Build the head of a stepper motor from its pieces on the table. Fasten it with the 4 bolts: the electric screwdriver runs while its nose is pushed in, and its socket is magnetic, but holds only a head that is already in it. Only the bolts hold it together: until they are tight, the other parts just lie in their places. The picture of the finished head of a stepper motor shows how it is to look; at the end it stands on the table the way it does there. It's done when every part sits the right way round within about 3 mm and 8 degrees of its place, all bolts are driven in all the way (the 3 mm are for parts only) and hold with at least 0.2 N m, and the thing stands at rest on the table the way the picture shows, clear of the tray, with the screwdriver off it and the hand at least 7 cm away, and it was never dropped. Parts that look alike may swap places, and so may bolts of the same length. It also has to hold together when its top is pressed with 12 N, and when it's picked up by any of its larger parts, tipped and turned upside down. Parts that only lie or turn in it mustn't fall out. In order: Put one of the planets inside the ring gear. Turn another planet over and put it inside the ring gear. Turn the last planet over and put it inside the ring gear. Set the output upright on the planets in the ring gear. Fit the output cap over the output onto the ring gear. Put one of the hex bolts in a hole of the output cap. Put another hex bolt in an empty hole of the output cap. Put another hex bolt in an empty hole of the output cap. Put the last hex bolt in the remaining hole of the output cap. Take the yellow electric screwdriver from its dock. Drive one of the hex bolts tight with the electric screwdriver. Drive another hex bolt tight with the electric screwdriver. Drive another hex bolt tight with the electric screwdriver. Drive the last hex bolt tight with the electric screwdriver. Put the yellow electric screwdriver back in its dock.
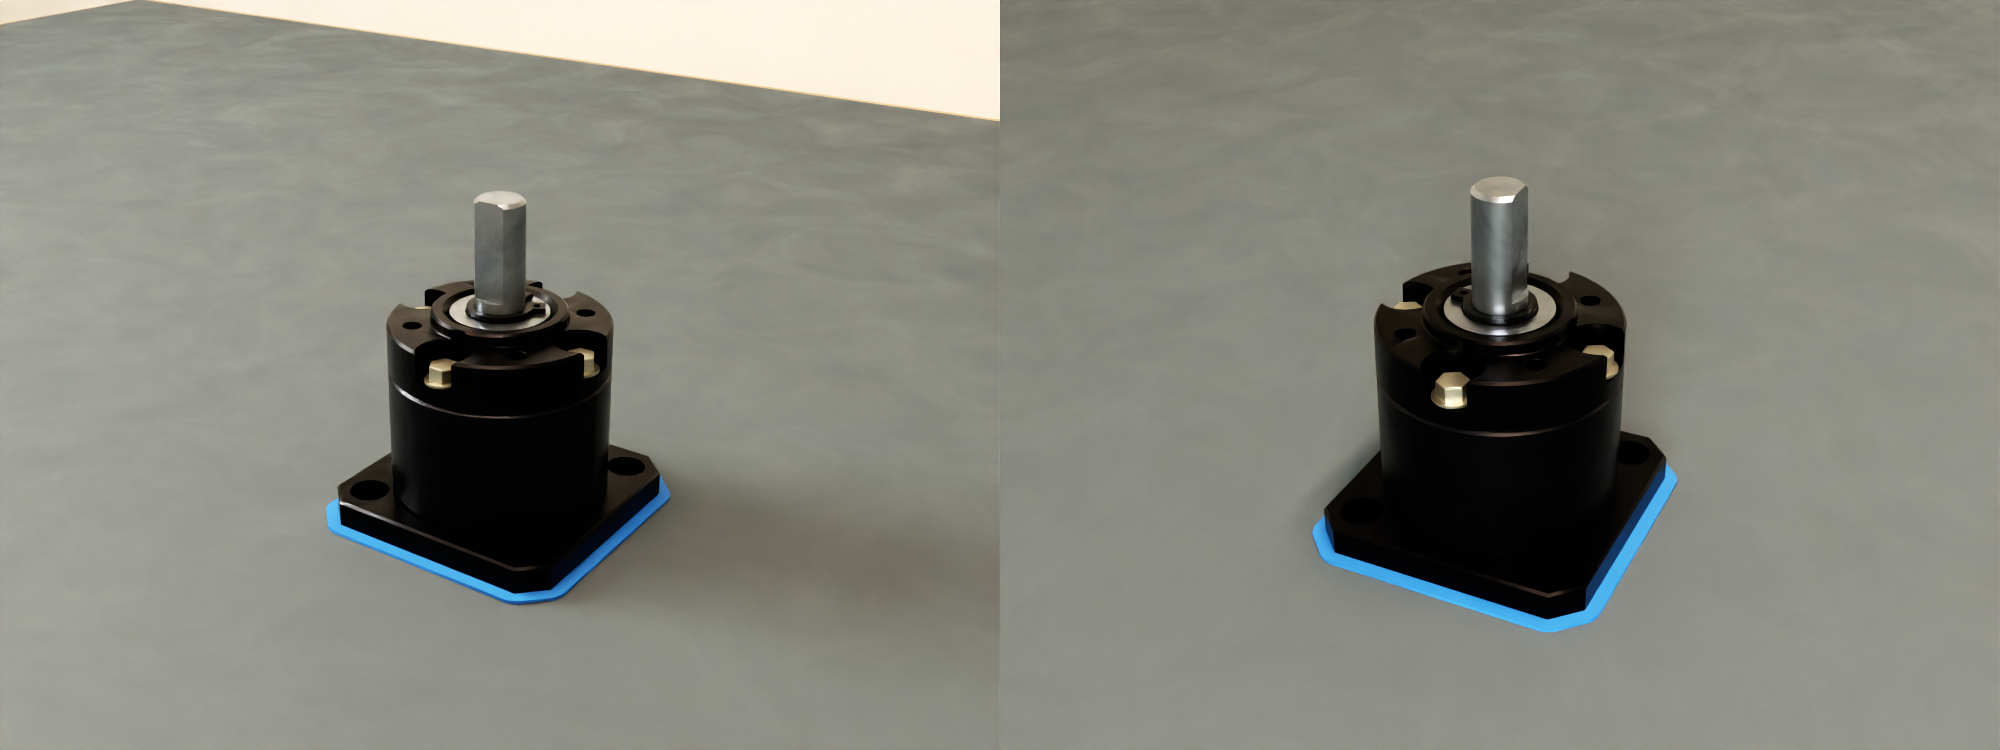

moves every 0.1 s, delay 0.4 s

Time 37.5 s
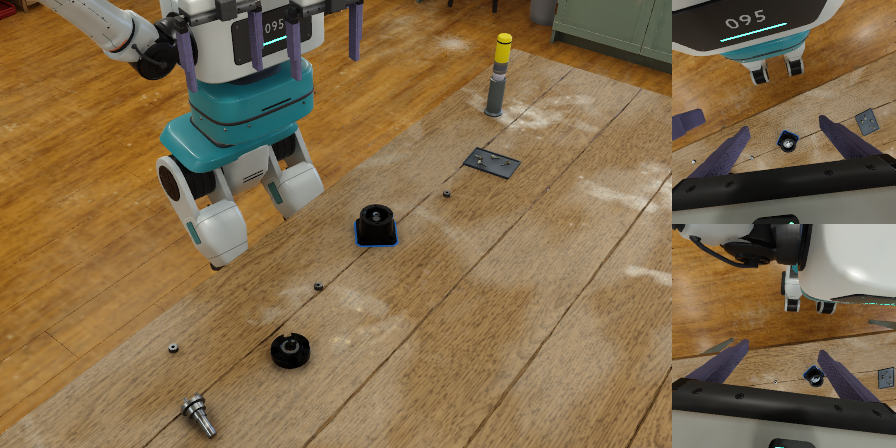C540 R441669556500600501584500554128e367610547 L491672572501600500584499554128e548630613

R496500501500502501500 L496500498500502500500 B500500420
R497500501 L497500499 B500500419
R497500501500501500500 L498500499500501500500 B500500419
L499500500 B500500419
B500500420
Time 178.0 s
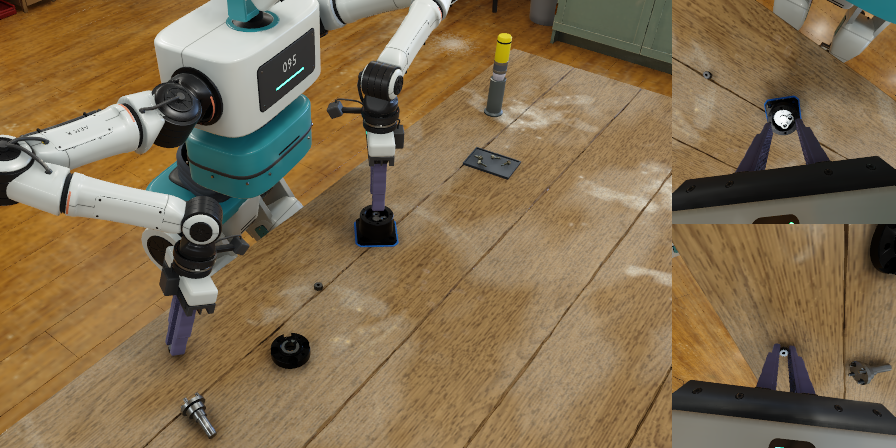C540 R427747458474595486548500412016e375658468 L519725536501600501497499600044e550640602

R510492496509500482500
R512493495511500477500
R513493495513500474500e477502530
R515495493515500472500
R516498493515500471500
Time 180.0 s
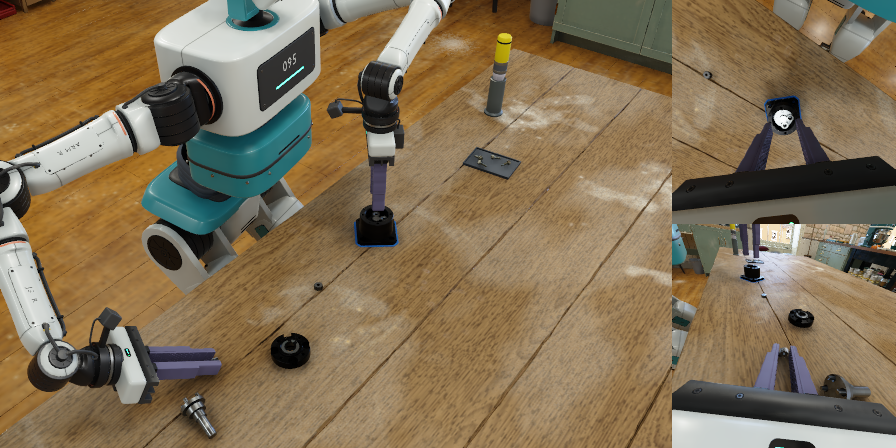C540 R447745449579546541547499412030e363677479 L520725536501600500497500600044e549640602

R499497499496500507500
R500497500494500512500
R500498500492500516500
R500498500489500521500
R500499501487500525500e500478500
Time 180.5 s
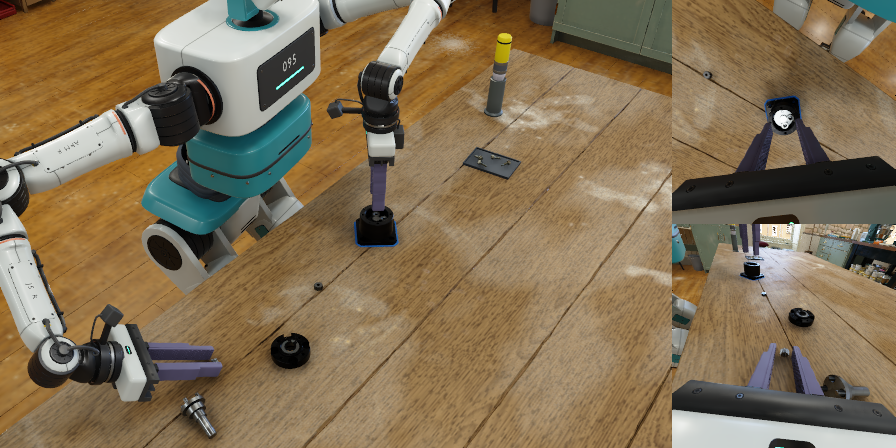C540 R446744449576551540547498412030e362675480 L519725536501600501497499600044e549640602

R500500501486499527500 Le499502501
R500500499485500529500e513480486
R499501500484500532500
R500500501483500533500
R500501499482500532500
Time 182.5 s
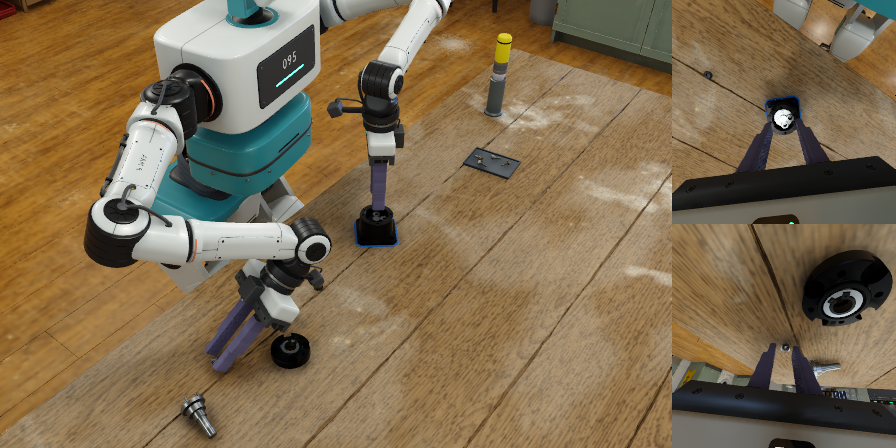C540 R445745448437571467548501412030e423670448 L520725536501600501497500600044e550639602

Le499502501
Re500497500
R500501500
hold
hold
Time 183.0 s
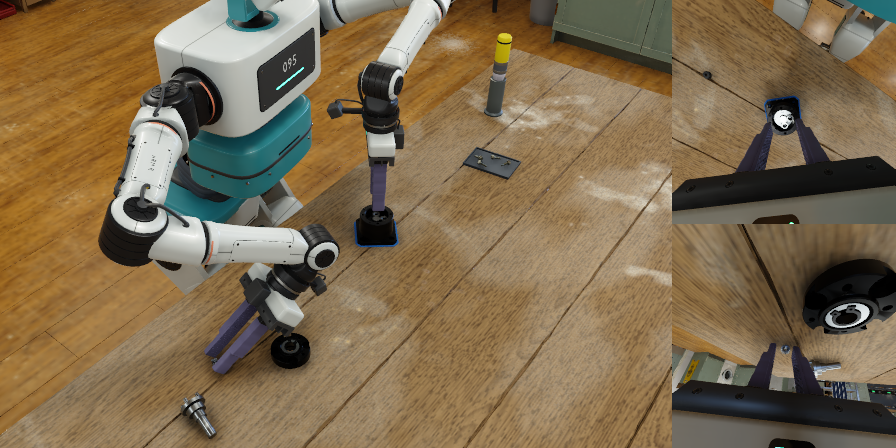C540 R445745448435568465548501412030e425670448 L520725536501600500497500600044e549639602

hold
hold
hold
hold
hold
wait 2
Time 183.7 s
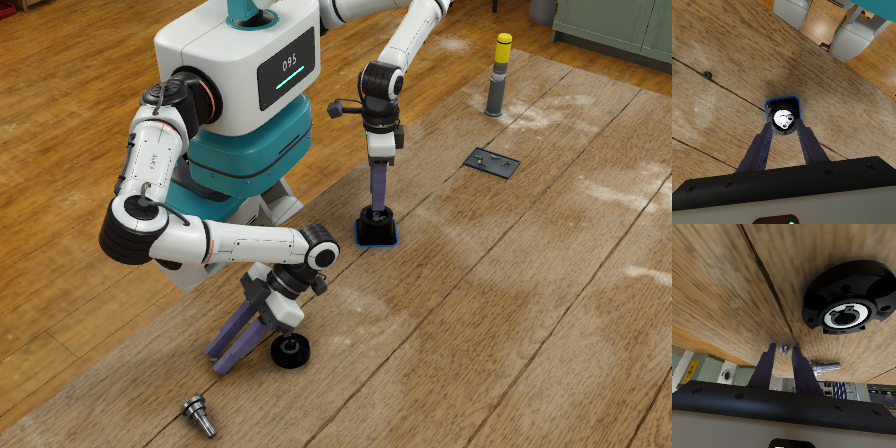C540 R445745448435568466548501412030e425670448 L520725536501600501497499600044e549639602

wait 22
R500500500500500500480
hold
hold
hold
hold
hold
R500500500500500500494
R500498500501500498500
R500496500503500495500
R500495500505500490500
R500496500507500486500
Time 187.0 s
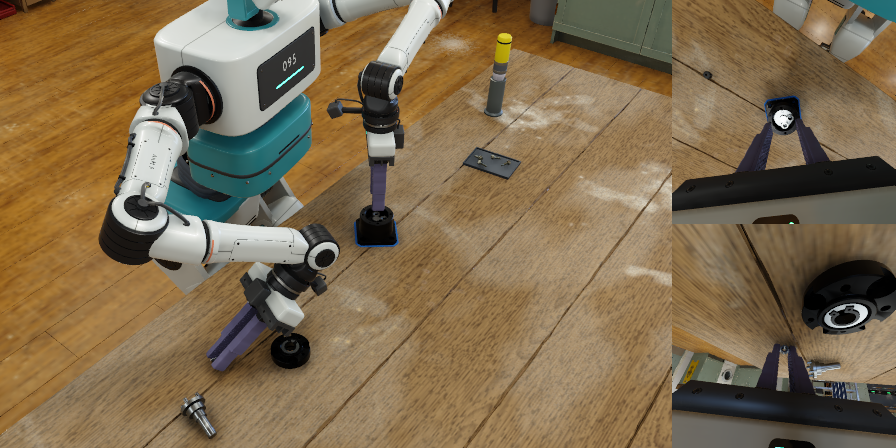C540 R445745448435568466548501412016e425670448 L520725536501600501497499600044e549639602

R499498500509500482500
R499499500511500479500
R499499500513500477500
R500500500514500475500
R500501500514500474500
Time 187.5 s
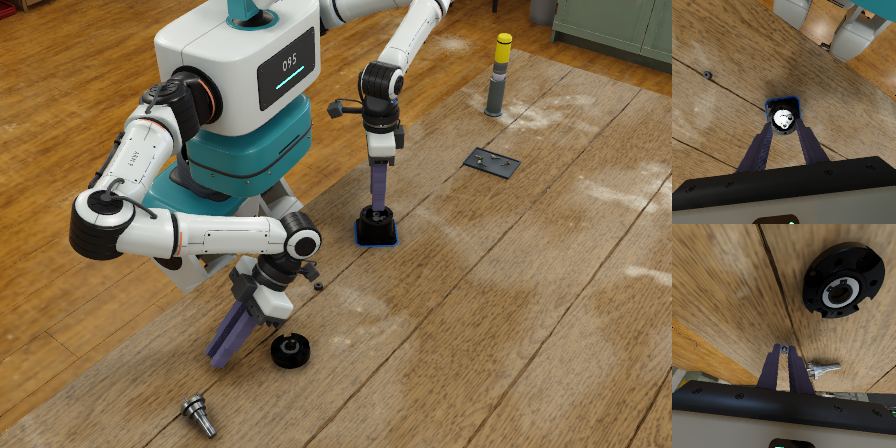C540 R445743448452584474548500412016e408668450 L520725536501600501497500600044e549639602

R500501500513500474500
R500502500513501475500e456519538
R500503500512500476500
R500505500511500479500
R499505500509500483500
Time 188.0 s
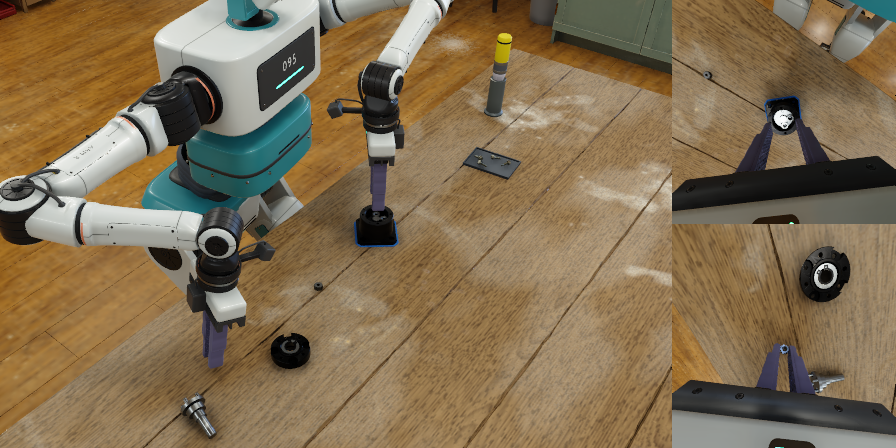C540 R445744448496600498548500412016e375674466 L519725536501600501497500600044e549639602

R500505500507500487500
R500505500504500492514
R500503500502500496500
R500501500
hold
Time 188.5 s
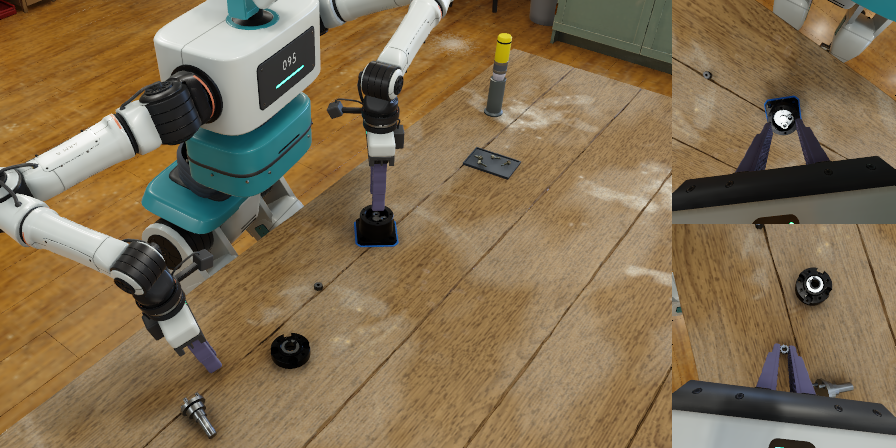C540 R445746448532593517548499412016e363681481 L519725536501600501497500600044e549639602

hold
hold
R500500500500500500503
R499498500499500502500
R499495499497500506508
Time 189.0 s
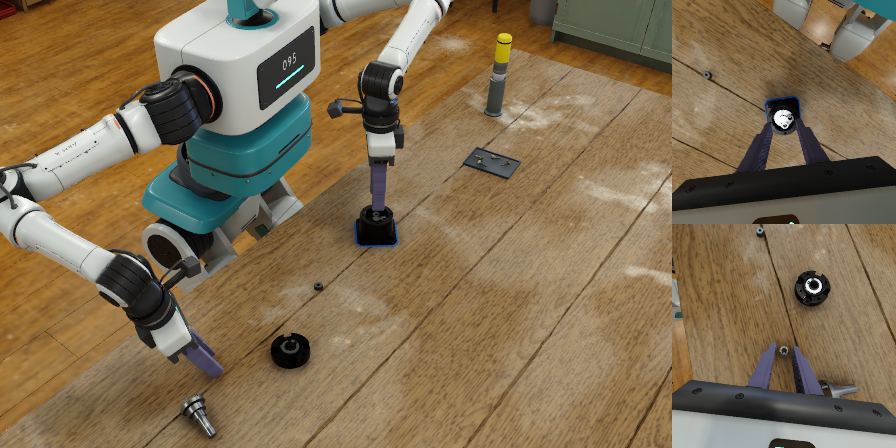C540 R445747448536592518548499412030e362682482 L520725536501600501497499600044e549639602

R498493499494500512500
R497494498491500517508e512491482
R497496499490500519500
R499497499490500519500
R500498500492500516500
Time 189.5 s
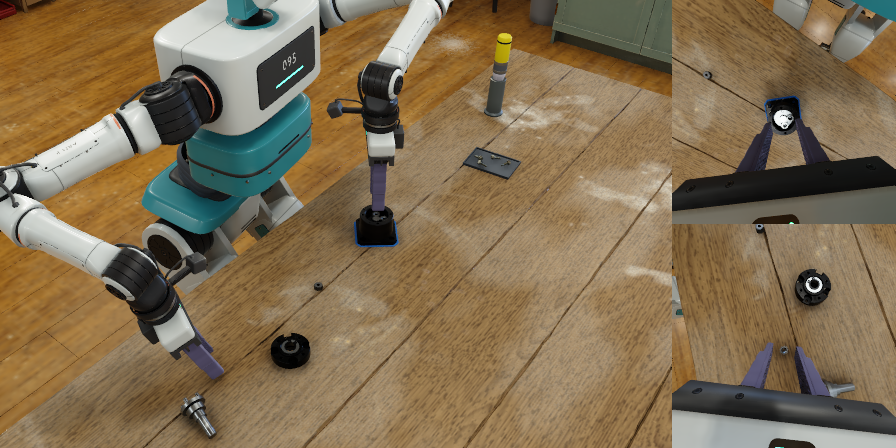C540 R445745448527595514548499412041e364680479 L519725536501600501497499600044e549639602

R501498500493500513500
R501499500495500510500
R501499501497500507505
R500499501498500504500
hold
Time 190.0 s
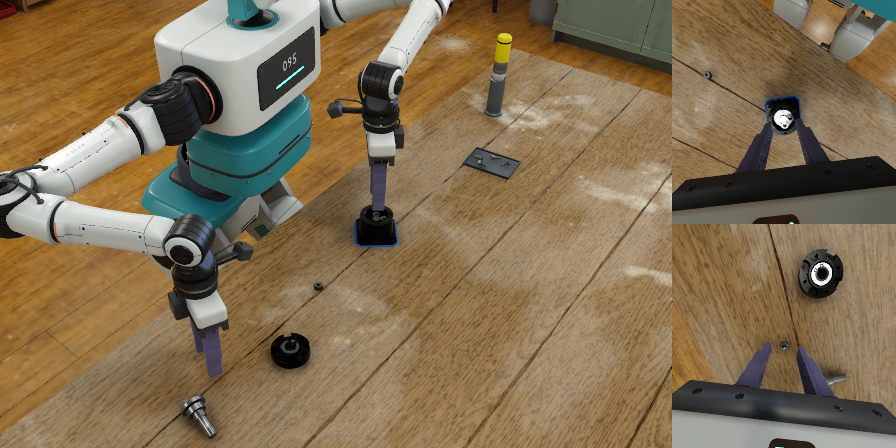C540 R444743448496600497548499412049e375674467 L520725536501600501497499600044e549639602

hold
R500500500500500500497
hold
hold
R500500500501500500507
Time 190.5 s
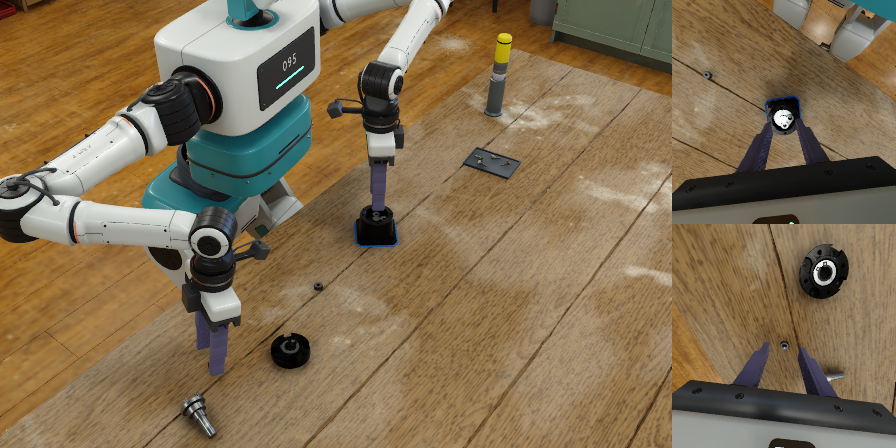C540 R444743448489599493548500412054e379673464 L520725536501600501497499600044e549639602

hold
hold
hold
hold
hold
hold
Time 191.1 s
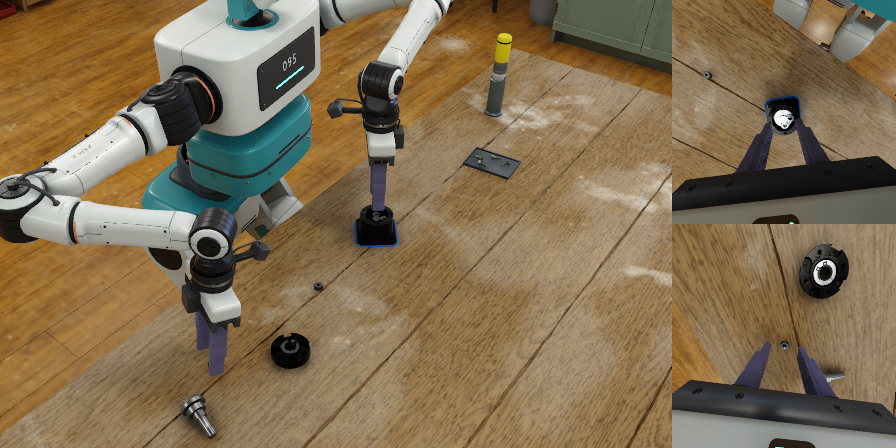C540 R444743448489599494548500412051e379673464 L520725536501600501497499600044e549639602

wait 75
R500500500500498500503
R500501501501493500500
R499500502502486499495
R499500502503478499500
R498500502504471500489
R498499503505466500500e494504505
R498498503505464499496
R498499503504463499500
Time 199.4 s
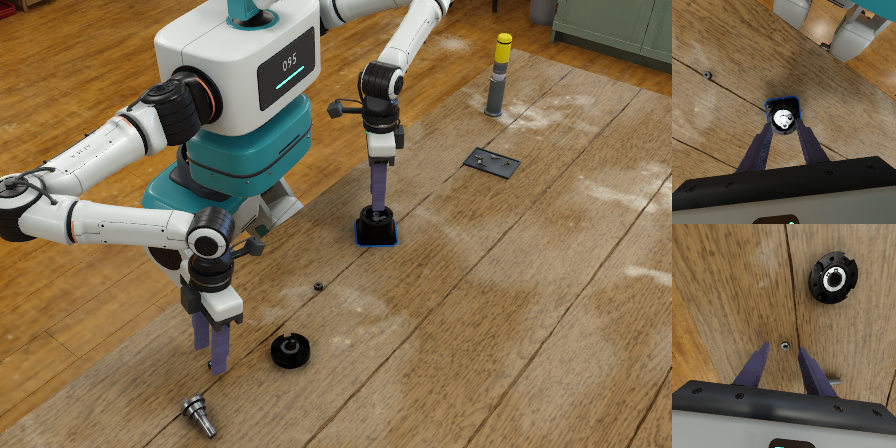C540 R444743448491599495565502424048e377673465 L519725536501600501497500600044e549639602

R499501504504462499497
R499501503504462499500e494503506
R498502502503462498500 Le500500500
R499503502503464498500e494501505
R499503502503467499500
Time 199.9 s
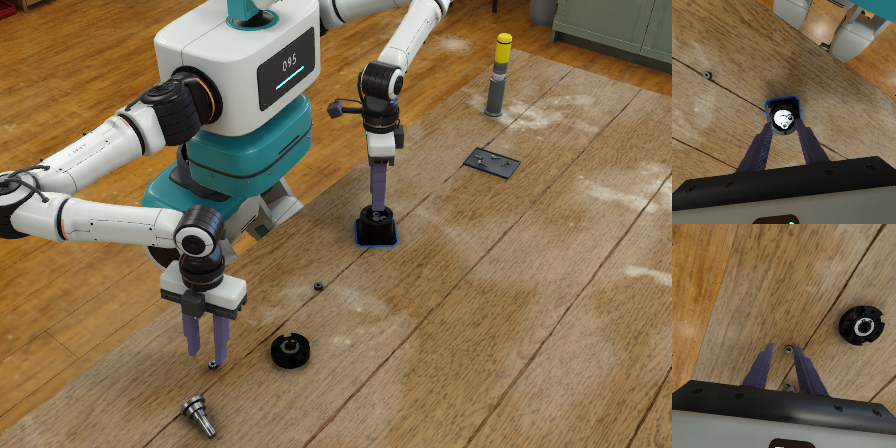C540 R443742450494600498598505483036e374674468 L519725536501600501497499600044e549639602

R501502501501471499500
R501503501501477498503
R500502500501483499500
R500502500500489499500
R500503500500494499495
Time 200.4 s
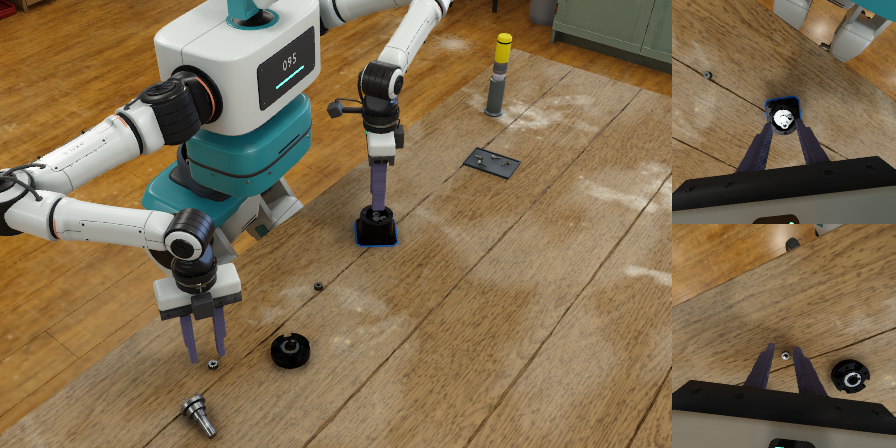C540 R443744451498600500589502546036e371674470 L520725536501600500497500600044e549639602

R500505500
R500505500
R500505500500500500505
Re501504500
hold
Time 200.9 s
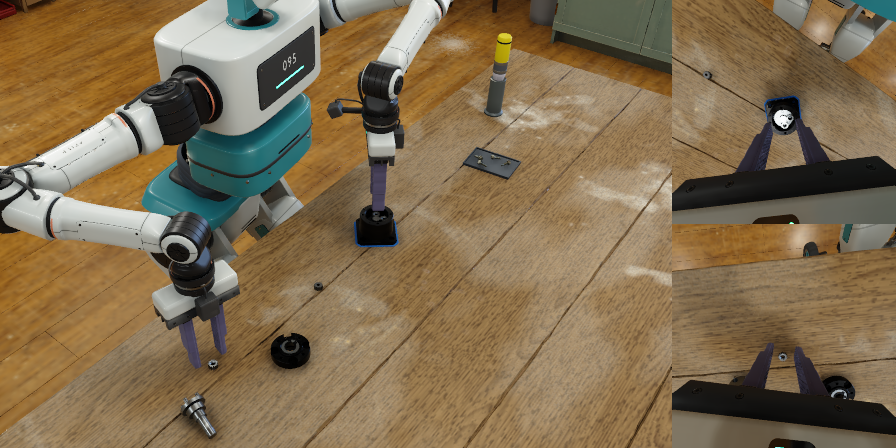C540 R443746451500600501578500562039e370674471 L520725536501600501497500600044e549639602

hold
hold
hold
hold
hold
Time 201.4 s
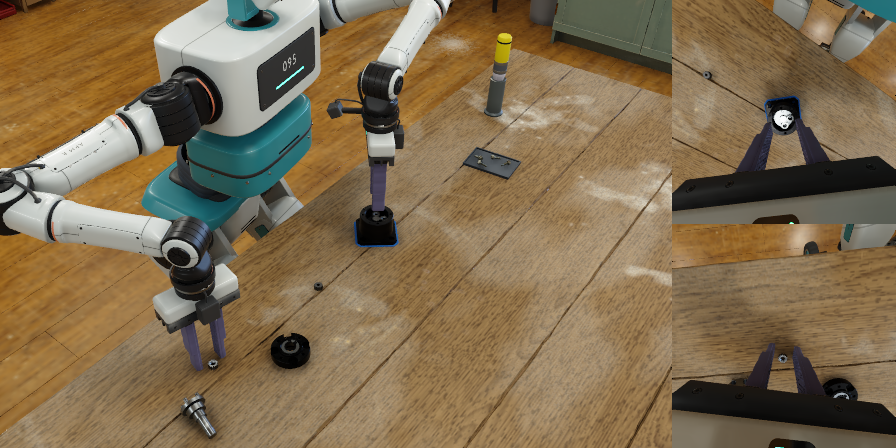C540 R443747451499600501578500562034e370675471 L520725536501600501497499600044e549639602

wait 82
R500500500500500500495
hold
hold
hold
R500500500500500500495
hold
R500500500500500500495
hold
R500500500500500500495
hold
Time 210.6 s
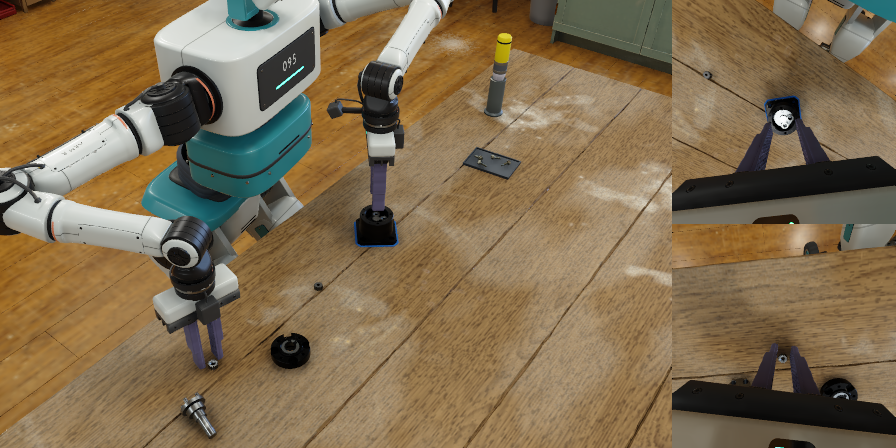C540 R443747451499600501578500562024e370675471 L520725536501600501497499600044e549639602

R500500500500500500496
hold
R500500500500500500496
hold
R500500500500500500505
hold
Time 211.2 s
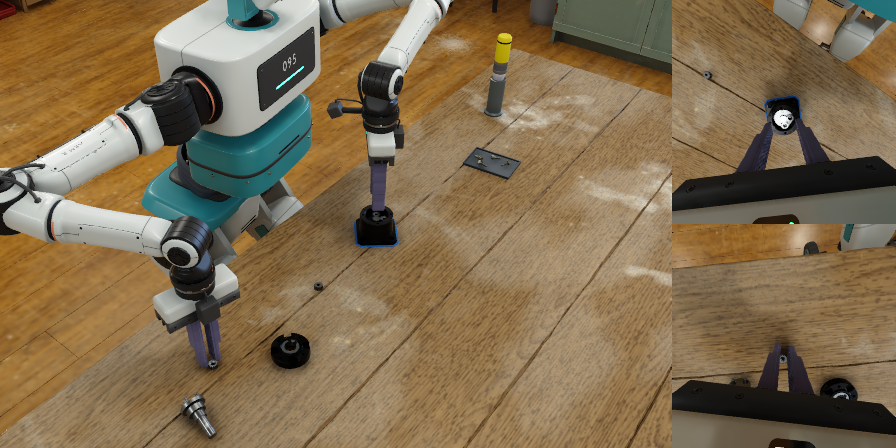C540 R443747451499600501578500562013e370675471 L520725536501600501497499600044e549639602

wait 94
R500499500
R500493500 L501493501500499500500
R501484500500501500500 L504486504500497500503
R505475503500502500500 L512482512500493500500
R510471507500503501500 L520483520500489500496
R519472511500504501500 L527488526500486500500
R528475514501505500500 L530493528500484500495
R535481517501506500500 L532497530501482500500e505497537
R540488520500506500500 L534499533501480500495
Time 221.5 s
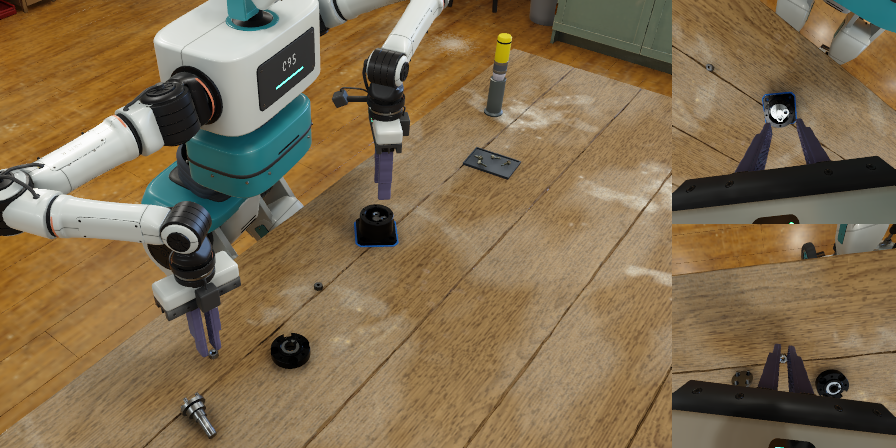C540 R445737452499600501580500560013e372674469 L525718541501600500487500599047e551636610

R543493522500506500500 L535499534500478500500
R543495524500507500500 L535499535500476500495
R543496527500508499500e546485483 L534500537501475500500e498501538
R542496529501508499500 L534501537501475500495
R541495531501508499500 L534501537501475499500
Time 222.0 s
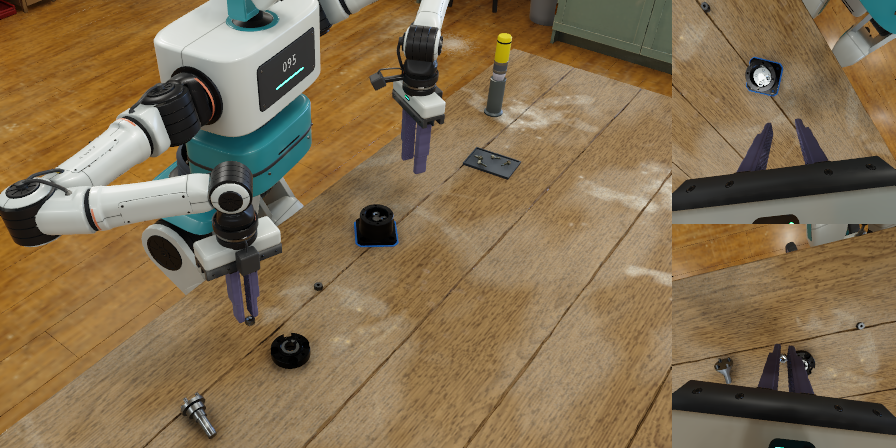C540 R464728462499600501586501551013e391669456 L542716559500600500452500588042e554636632

R540496533501508499500 L535502536501475499495
R538496535500509499500 L535502535500476500496
R535497537500509499500e550487502 L535502534500477500500e494507526
R531496540500508499500 L534504533501479499500
R528495542500508499500 L532505531501481499500
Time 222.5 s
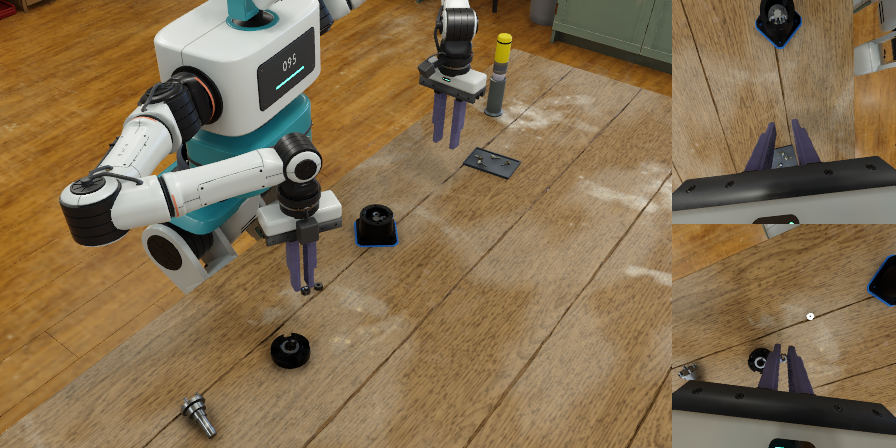C540 R487725478499600501593500537013e419661449 L561717579500600501417500556030e552639652

R526495543501508499500 L529507529501483500500
R524494543501508500500e543488516 L527509527500485500500
R521496543501507500500 L523512522500487499500e499514511
R519497544500507499500 L521514519501489499500
R516499543500506499500 L516516514501491500500
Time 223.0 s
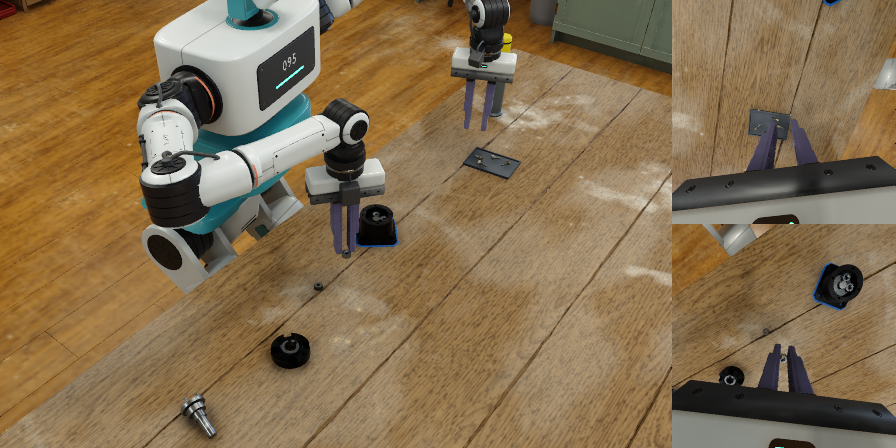C540 R504723501500600501598500522013e447655453 L579719597499600501402499520026e549644665

R513501541501505500500 L510518510500493500500
R511505537501505500500 L505516505500495499500
R511509531501504499500 L502512502
R509515523500503499500 L500507500
R506518515
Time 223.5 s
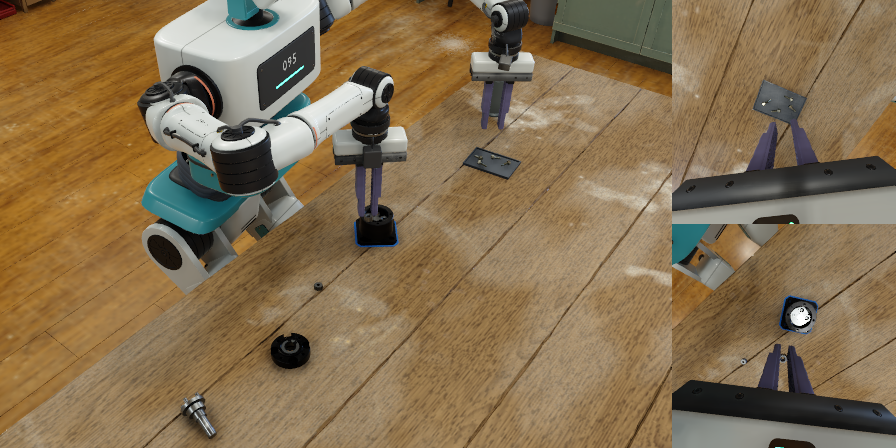C540 R514722524499600501600500510013e469650465 L588727606499600501400499500026e549650668

R503516507501501500500
R501512502
R500507500
R500502500
R500500500
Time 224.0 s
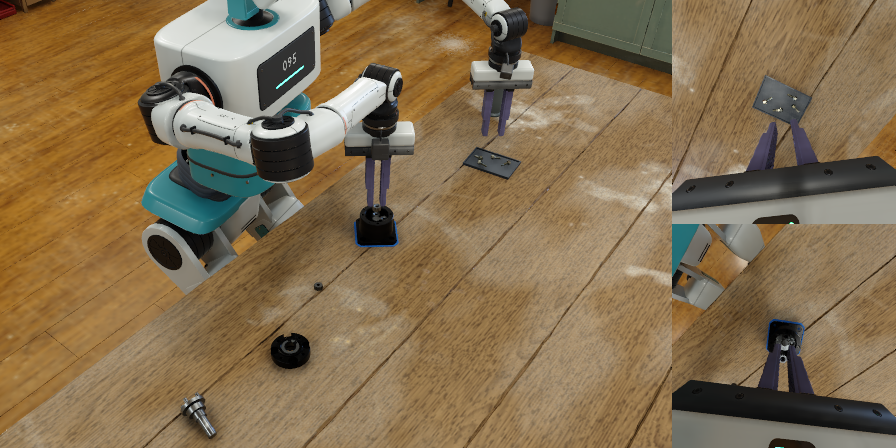C540 R518729536500600501600500504013e479653473 L589731607500600501400500498026e550652669

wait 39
R500503500
R500507500
R500509500
R500509500
R501508500
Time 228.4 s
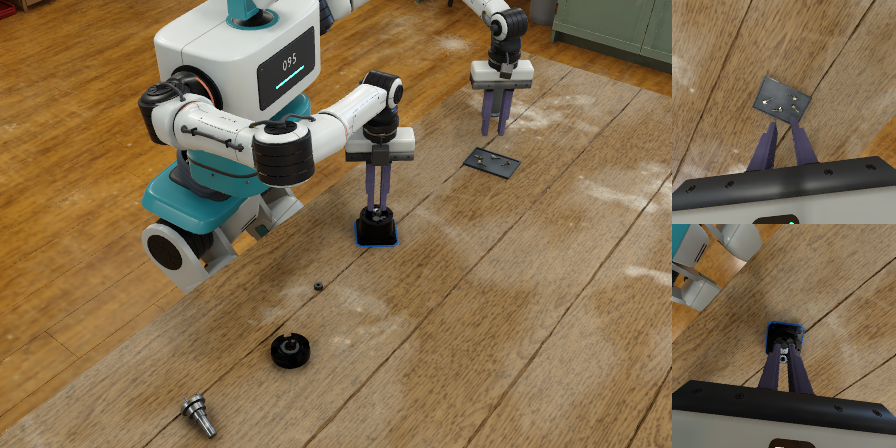C540 R518732536500600502600500504013e479655473 L589731607500600501400500498026e550652669

R501505499e500499501
R500503498
R500502498
R500502498
hold
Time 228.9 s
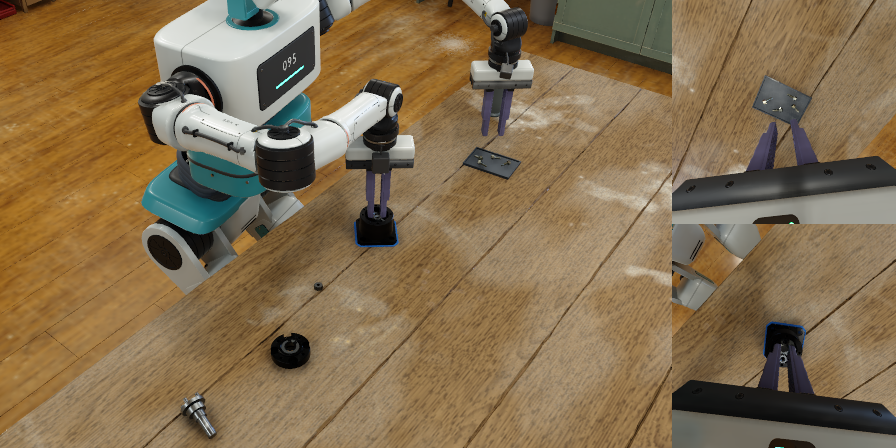C540 R519736536500600502600500504013e480656473 L589731607500600501400500498026e550652669

hold
hold
hold
hold
hold
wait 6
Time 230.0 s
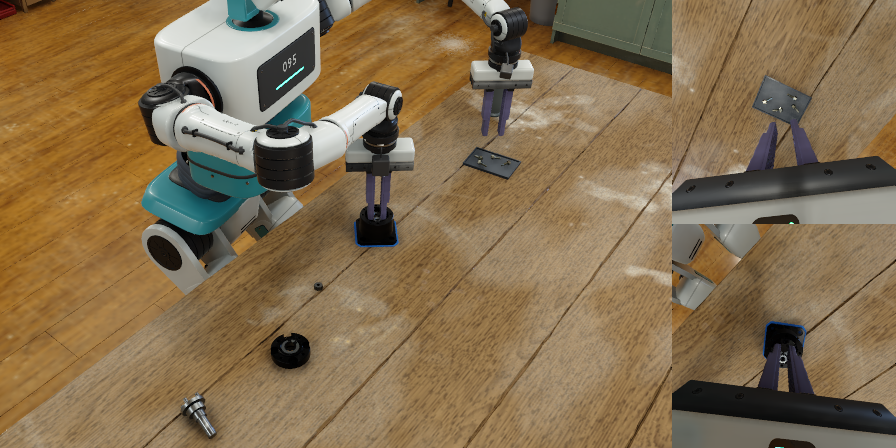C540 R518737535500600502600500504013e479656472 L589731607500600501400500498026e550652669

hold
hold
hold
hold
R500502498
R500504498
R500505498
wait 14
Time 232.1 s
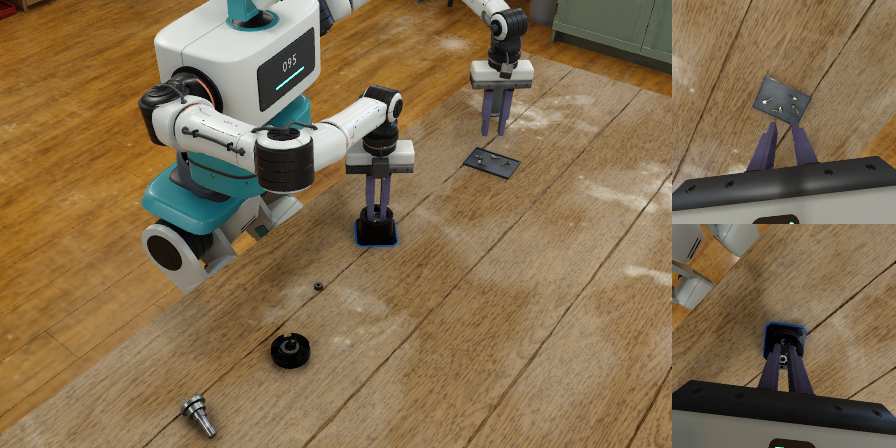C540 R518738535500600502600500504013e479657472 L589731607500600501400500498026e550652669

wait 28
R500500499
R500500500499500500514
R500500500499500500503
R500499500
R500496500
R500491501500500500505
R500487501
R500485501500500500522
R500484500
R499483500500500500522
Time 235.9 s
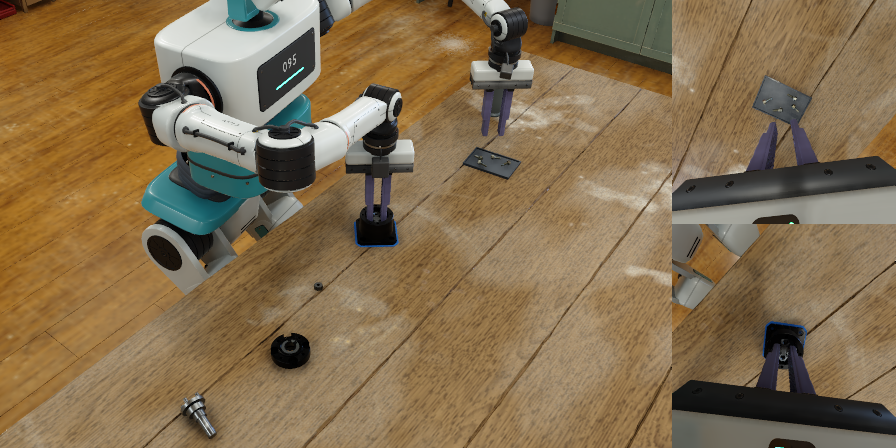C540 R518737535500600501600500504016e480656473 L589731607500600501400500498026e550652669

R500486500
R500491499
hold
R500499500
hold
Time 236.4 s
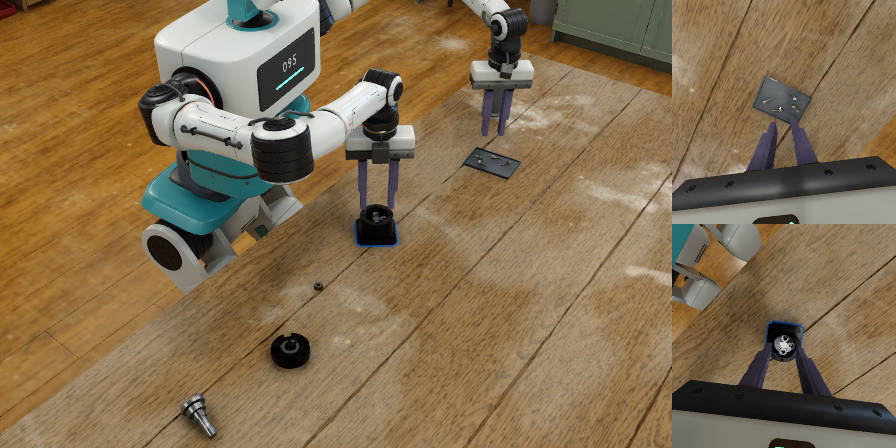C540 R518728536500600501600500504044e478652473 L589731607500600501400500498026e550652669

hold
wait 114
R499493499500503500500
R498485497500506500504
R490483487500512501500
R481486475499518502503
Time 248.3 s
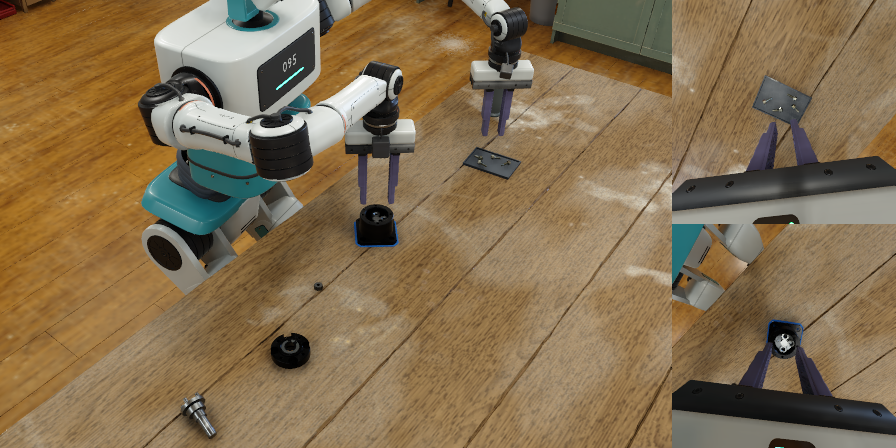C540 R518727536500600501600500504044e478652473 L589731607500600501400500498026e550652669

R476494466499525503500
R473501462498531503500
R471505459498535504500
R471507458497537504503
R472510460496535504500e461503483
